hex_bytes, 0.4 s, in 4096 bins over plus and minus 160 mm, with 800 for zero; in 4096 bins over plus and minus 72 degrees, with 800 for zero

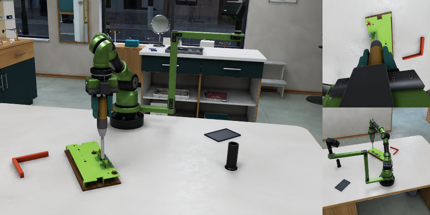R -182 377 1084, 0 100 0, -91 0 -42, 35. Camera 612, 1 31 95, 100 -4 0

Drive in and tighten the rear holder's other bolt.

85379583A800800800FFD
